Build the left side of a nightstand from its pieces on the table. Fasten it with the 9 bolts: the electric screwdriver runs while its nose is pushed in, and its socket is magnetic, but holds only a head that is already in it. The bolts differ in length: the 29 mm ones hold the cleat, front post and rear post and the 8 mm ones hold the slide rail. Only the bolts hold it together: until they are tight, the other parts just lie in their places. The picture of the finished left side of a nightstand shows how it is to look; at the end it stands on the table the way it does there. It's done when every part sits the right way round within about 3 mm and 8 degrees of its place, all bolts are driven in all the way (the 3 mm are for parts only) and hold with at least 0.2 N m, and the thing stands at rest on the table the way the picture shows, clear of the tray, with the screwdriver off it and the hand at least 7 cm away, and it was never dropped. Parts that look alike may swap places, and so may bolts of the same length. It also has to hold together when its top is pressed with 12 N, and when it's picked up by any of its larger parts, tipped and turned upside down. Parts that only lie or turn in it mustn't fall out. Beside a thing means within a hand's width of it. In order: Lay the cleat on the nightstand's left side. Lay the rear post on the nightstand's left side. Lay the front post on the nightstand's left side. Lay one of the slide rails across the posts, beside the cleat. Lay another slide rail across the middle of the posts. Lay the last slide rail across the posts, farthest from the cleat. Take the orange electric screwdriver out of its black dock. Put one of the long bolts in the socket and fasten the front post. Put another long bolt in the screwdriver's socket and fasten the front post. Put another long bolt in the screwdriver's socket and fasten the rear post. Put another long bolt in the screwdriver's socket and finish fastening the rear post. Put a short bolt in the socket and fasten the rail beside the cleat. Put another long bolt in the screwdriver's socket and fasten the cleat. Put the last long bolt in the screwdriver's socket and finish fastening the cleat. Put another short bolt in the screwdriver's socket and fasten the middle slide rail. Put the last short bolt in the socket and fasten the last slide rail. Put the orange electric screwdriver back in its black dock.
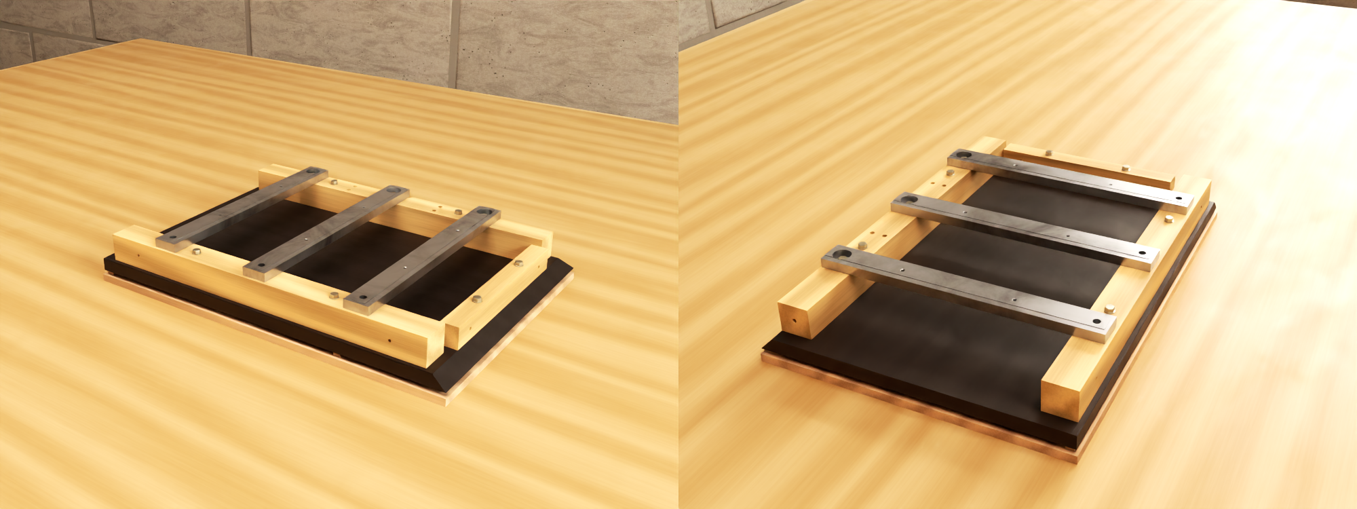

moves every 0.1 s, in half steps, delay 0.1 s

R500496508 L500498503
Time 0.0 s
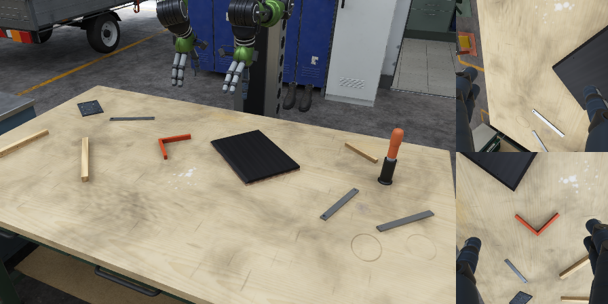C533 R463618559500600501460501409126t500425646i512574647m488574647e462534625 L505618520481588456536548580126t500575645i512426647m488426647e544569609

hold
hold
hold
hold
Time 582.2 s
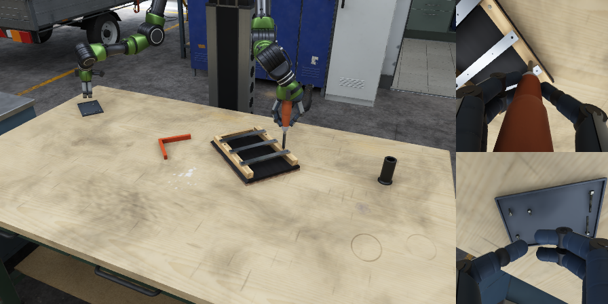C533 R330681660487599498539503408008t500487629i512511630m488512630e406621706 L550656541499600498596500473019t500516644i512480646m488480646e534610633

hold
L501496501
hold
hold
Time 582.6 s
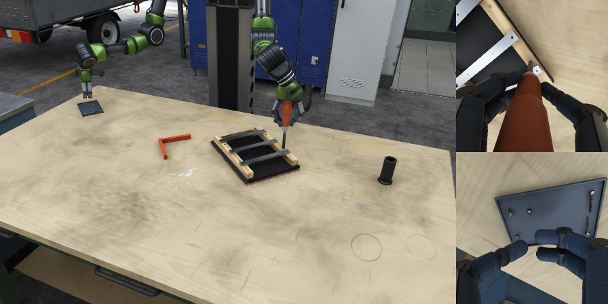C533 R330682660487599498539503408008t500487629i512511630m488512630e406621706 L550656541499600498596500473019t500516644i512480646m488480646e534610633

hold
hold
hold
L500502503
L500508503
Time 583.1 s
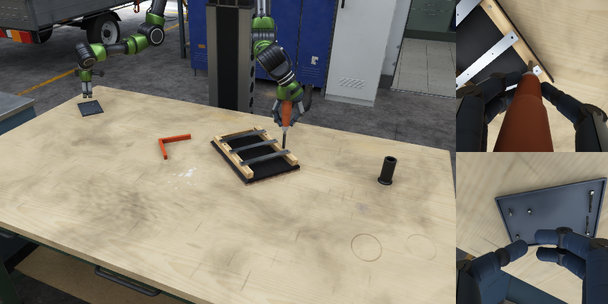C533 R330681660487599498539503408008t500487629i512511630m488512630e406621706 L550655541499600498596500473019t500516644i512480646m488480646e534610633

L500512503
L500518503
L500520503
L500520503
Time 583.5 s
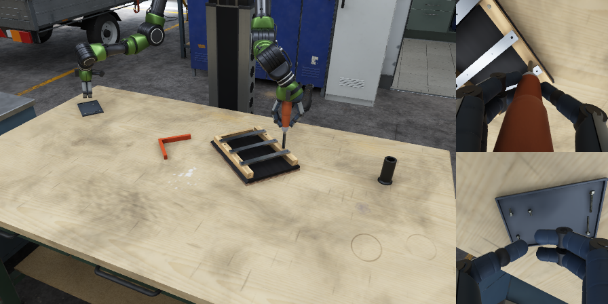C533 R330682660487599498539503408008t500487629i512511630m488512630e406621706 L550656541499600498596500473019t500516644i512480646m488480646e534610633

L501520504
L501524504i500519493
hold
L503526503i500517494
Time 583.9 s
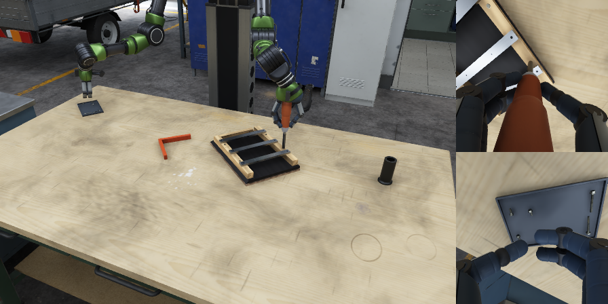C533 R330682660487599498539503408008t500487629i512511630m488512630e406621706 L549657541500600498596500473019t500516644i512480646m488481646e534610633

hold
L501526504t500480491
L501526504m500517494
hold
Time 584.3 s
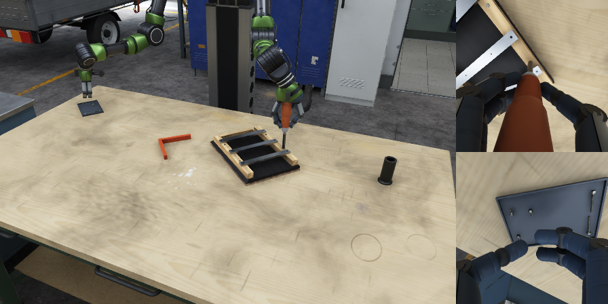C533 R330682660487599498539503408008t500487629i512511630m488512630e406621706 L550657541500600498596500473019t500516644i512479646m488481646e534610633

L501526504
hold
hold
hold
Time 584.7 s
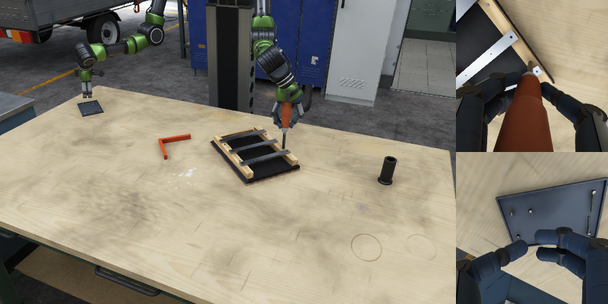C533 R330682660487599498539503408008t500487629i512511630m488512630e406621706 L549657541500600498596500473019t500516644i512479646m488481646e534610633

hold
R504500499 L501526504
R506508500 L501528504
R510522501
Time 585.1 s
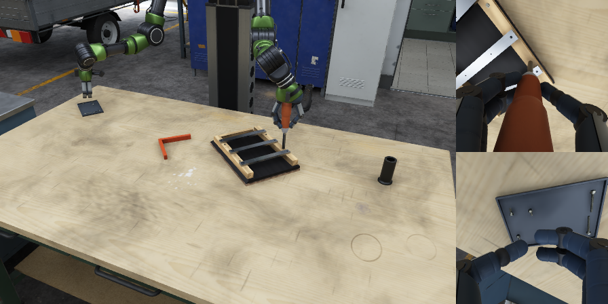C533 R330682660487599498539503408008t500487629i512511630m488512630e406621706 L549657541500600498596500473019t500516644i512479646m488481646e534610633

R516536501
R518546501
R516548501500500503500
R513542501
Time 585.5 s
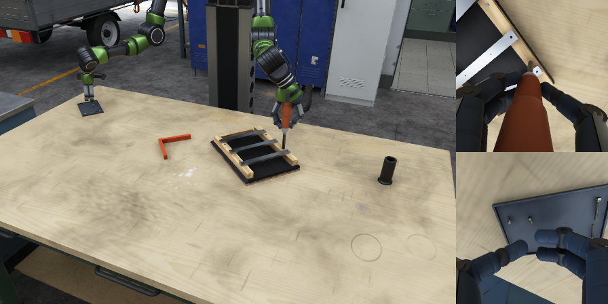C533 R332688661487599498539503408008t500487629i512511630m488512630e407621706 L549658541500600498596500473019t500516644i512479646m488481646e534610633

R508530500
R506518500
L501528504
R503504500
